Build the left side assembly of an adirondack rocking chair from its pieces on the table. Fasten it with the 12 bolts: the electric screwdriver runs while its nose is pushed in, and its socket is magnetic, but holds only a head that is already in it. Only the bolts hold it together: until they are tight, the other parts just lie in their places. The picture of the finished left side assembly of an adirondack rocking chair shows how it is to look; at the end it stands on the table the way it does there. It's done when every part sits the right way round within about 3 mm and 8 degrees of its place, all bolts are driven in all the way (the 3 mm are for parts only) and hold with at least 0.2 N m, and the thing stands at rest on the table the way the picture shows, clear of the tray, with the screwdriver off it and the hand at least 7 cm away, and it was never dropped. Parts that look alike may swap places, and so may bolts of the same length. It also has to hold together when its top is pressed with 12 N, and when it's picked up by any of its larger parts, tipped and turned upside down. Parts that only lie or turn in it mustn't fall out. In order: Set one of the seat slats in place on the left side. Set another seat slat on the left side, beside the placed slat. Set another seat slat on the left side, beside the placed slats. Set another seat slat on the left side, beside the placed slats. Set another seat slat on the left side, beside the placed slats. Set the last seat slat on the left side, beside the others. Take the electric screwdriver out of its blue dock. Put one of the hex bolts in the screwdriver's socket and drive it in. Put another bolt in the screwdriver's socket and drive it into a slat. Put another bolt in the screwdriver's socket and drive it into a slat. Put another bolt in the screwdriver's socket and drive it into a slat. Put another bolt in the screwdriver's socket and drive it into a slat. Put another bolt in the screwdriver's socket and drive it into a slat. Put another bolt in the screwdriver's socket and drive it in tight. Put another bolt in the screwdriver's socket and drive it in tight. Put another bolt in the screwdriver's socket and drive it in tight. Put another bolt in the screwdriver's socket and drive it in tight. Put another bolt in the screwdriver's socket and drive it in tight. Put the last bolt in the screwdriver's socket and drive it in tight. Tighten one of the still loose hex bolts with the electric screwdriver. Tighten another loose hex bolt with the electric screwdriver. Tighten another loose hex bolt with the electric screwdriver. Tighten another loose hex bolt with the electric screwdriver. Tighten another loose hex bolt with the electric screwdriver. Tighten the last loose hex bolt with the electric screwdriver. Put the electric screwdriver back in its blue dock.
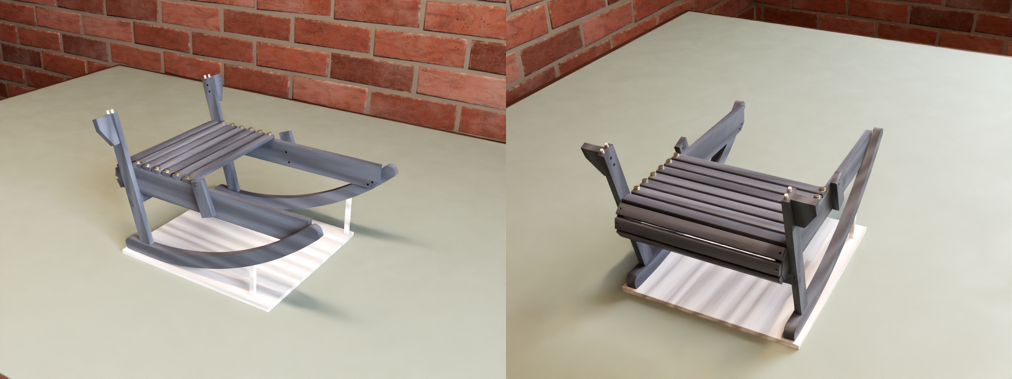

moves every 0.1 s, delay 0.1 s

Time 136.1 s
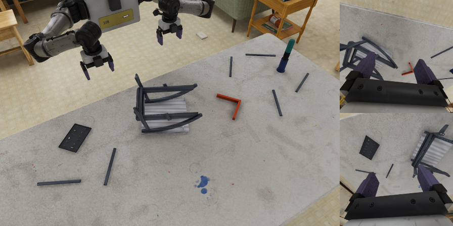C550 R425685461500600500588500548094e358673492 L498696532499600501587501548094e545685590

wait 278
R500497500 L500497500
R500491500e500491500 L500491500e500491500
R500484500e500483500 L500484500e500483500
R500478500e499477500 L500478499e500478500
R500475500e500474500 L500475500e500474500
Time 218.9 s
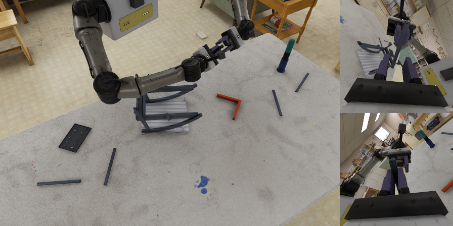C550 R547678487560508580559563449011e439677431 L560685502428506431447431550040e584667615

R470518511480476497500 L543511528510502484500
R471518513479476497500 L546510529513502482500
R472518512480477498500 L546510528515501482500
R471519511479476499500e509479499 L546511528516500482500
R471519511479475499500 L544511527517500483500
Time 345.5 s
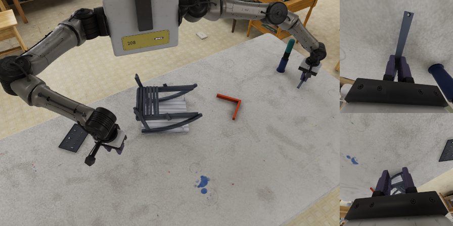C550 R455704383512598518407505536036e377644412 L684755522497600497422500563011e619662540

R545494521518515480500 L477475483494501505500
R543494520520516479500e504521498 L470479477492502507500
R540494517521516479500 L464482472491502508500e495483523
R537494513520516479500e499527501 L460484470490502508500
R533495513519516479500 L456485470489503508500
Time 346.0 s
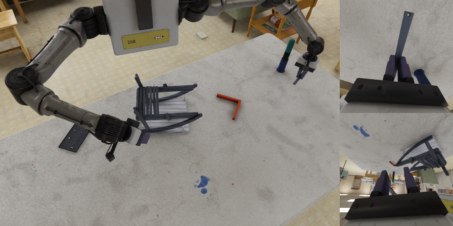C550 R478701393555573540427519565036e379656411 L667744509486598483424501565011e617650554

R531492513519516479500 L457482471490503509500
R532494512520517478500 L459483468490503510500
R532494511521517478500 L460484467490503510500
R530493510521517478500e502550514 L459484469490503509500
R530494510519516480500e507556517 L458484470491503509500
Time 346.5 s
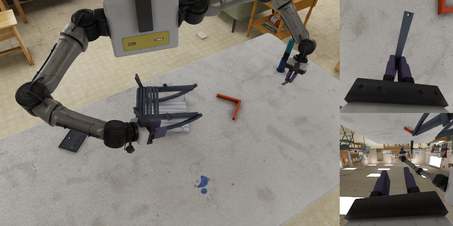C550 R493697398586534539455514588036e379672413 L647735495471590468428501569011e615647560

R529495509516514482500e512555518 L458484469491503510500
R524496507512510486500e514546516 L458483467491503510500
R519496505508507491500e514533513 L458482467491503510500
R514498503505504495500 L459483468492503510500
R510499502502502497500 L460484469492504509500
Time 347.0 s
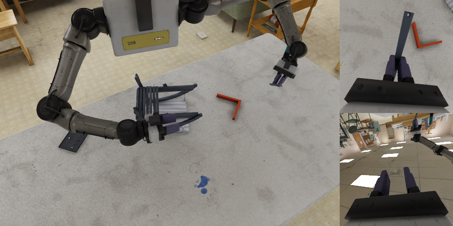C550 R507695402597502525475500597036e386698422 L621725476453576456432500573011e614646561

R505500501 L461484471492504509500
L462484472493504509500
L462484472493504509500
L460483471493504510500
L459482471493504510500
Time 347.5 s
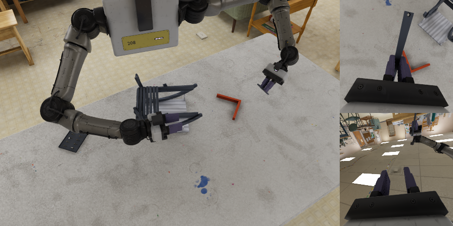C550 R508695403597501524476500597036e387699422 L600716461438561451438500578011e616648555

L459482471493504509500
L459482471494505509500
L460482471494505510500
L460482471494505510500
L461482471494505509500
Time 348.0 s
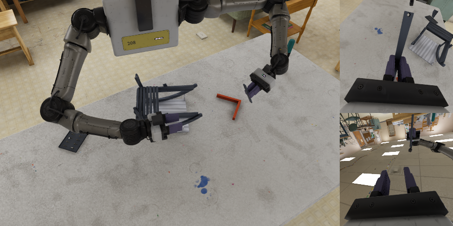C550 R508695403597501524476500597036e387699422 L577706445424543451445499584011e619654543

L460481471495506509500
L460481471495506509500e503509464
L459482472495506509500
L460483472495506509500
L460484473496507509500
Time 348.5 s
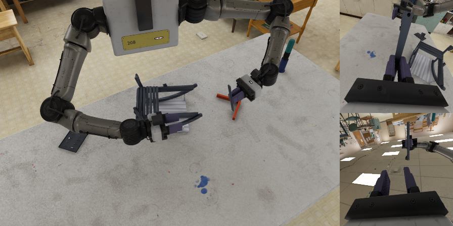C550 R508695403597501524476500597036e387699422 L555696429413524458456498590011e620660523

L461483472496507508500
L463483473496506508500e493511459
L464484474496506508500
L464484475496507508500
L465484476497507507500
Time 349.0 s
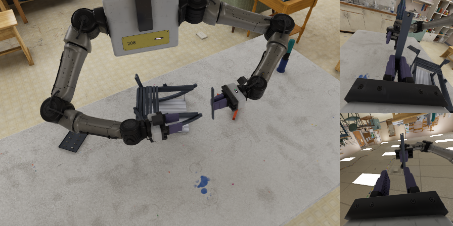C550 R508695403597501524476500597036e387699422 L536688416406509467467499594011e617665505

L469486479497506506500
L475489483498505505500e488506472
R500500500501500500500 L484493489499503504500
L490495493499501502500
hold
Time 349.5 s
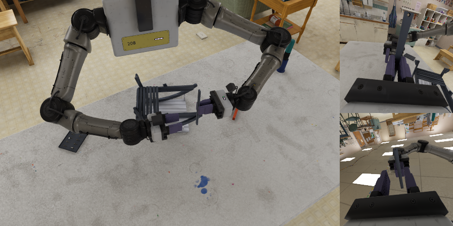C550 R508695403597500524476500597036e387699422 L522681406403498476476500597011e610670487

hold
hold
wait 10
R501500501
R504500501
R507500502
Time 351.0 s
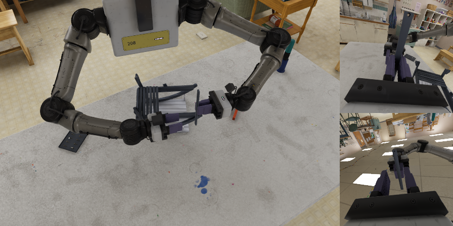C550 R509695403597500524476500597036e388699422 L522681406403498476476500597011e610670487

R512500503 L500500500
R516501505
R518500506
R518500506
R516500505
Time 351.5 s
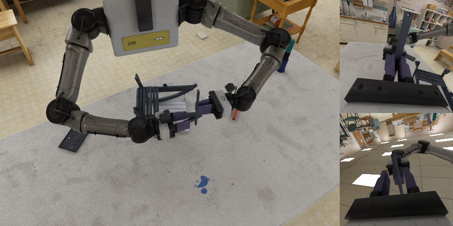C550 R517695406597500524476500597036e395700420 L522681406403498476476500597011e610670487

R514501504
R511500503501499500500
R507500501
R504500500
R502500501
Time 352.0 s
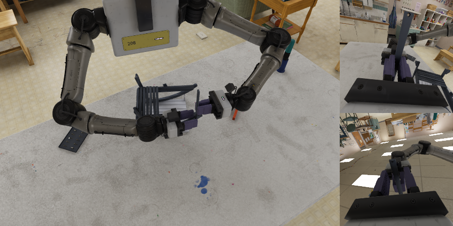C550 R523695407597500525475499597036e399700419 L522681406403498476476500597011e610670487

R501500501
hold
R500500500500500500464
hold
hold
hold
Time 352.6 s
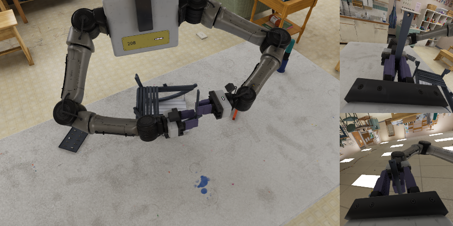C550 R523695407597500525475499597030e400700419 L522681406403498476476500597011e610670487

hold
hold
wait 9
L500500499499500500523
hold
hold
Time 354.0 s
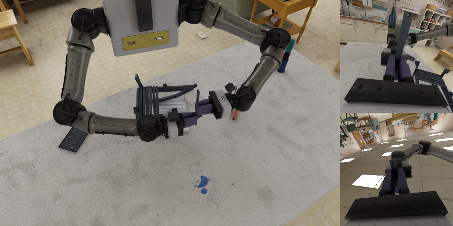C550 R523695407597500525475499597011e400700419 L522681406403498477477500597011e610670487

R500500501500500500500 L500500499500500500500
L500500500
hold
hold
hold
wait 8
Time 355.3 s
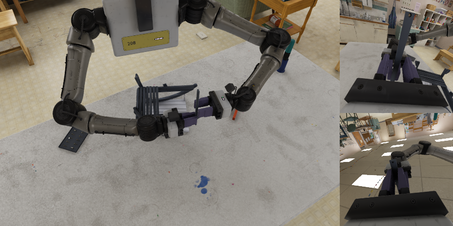C550 R523695407597500525475499597011e400700419 L522681406403498477477500597034e610671486

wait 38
R497500499 L504500501
R494500499499499501500 L509500502
R490501503498495502500 L516501503
R488503508496491502500 L523503503
R486504512494486504500 L533505502
R486506517492482506500e498486493 L540506501e506495514
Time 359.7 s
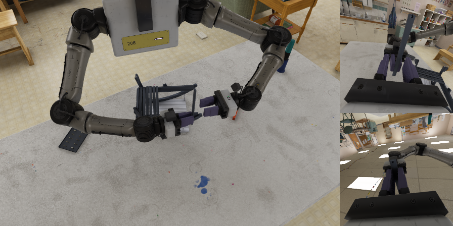C550 R518696409594504534466502594011e397699419 L531682408403498477477500597034e612670492

R488507521490479507500 L544508497
R491509525489476509500 L545510494
R492510528487474511500e516476485 L539510495
R492510529485474513500 L530508496
R491510527484475514500 L520506496
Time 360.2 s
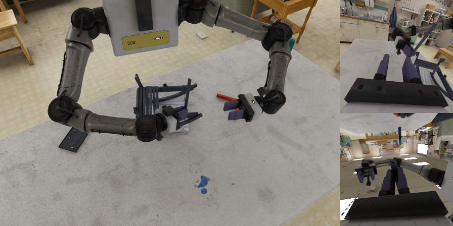C550 R512700422569529566429511570011e402687412 L553687406403498476476500597034e614670496

R491509525483477514500 L512504498
R490510524482478514500 L506501499
R489511524481478515500e524468489 L502500500
R490510523481480515500
R492508521481482515500
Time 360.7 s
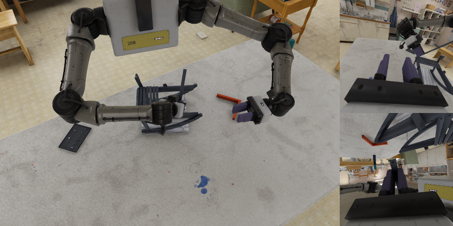C550 R507706436526567570405504531011e414672406 L558688405403498477477500597034e614670496

R492508520481484514500 L500500500
R491508519480485514500
R490508519478486515500
R491507519476486515500e539466504
R491508518476487514500
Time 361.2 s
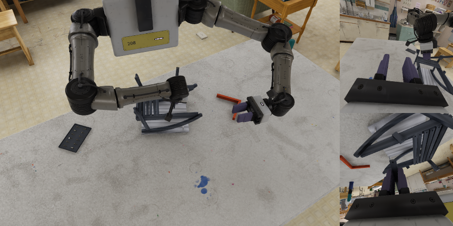C550 R503710446490589545401486507011e428660406 L558688405403498477477501597034e614670495

R491510515478488512500
R490513513482490510500
R489515510485493508500
R488517507489495506500
R488518504493497504500
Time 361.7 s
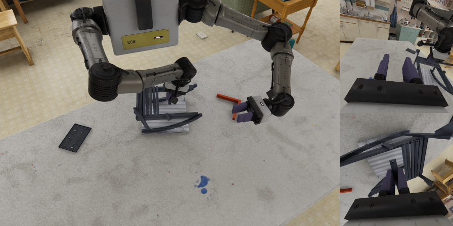C550 R497718454464593502407464496011e448649411 L558688405403498477477500597034e613669495

R491515502e504503501
R494510501
R497504500500500500500
hold
hold
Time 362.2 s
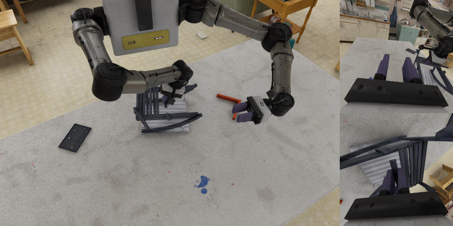C550 R493724455462592497408462496011e449651411 L558688405403498477477501597034e613670495

hold
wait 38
R498502500
R497505499
R495508499
R493511499
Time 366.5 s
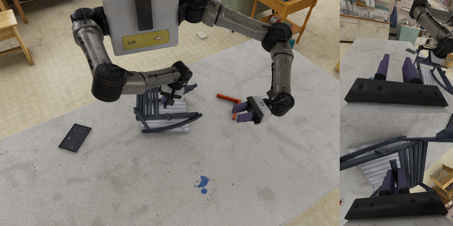C550 R492726455462592497408462496011e448652411 L558688405403498477477500597034e613670495

R491513499500500501500
R491513498
R494511499
R496509499
R498507500
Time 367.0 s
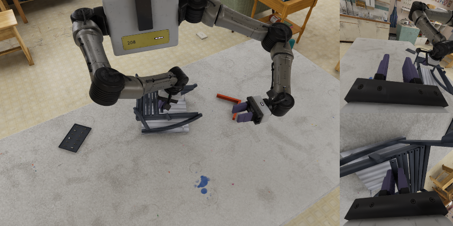C550 R488732454461592497408461496011e446656410 L558688405403498477477500597034e613670495

R500505500
R500504500
R500503500
R500502500
hold
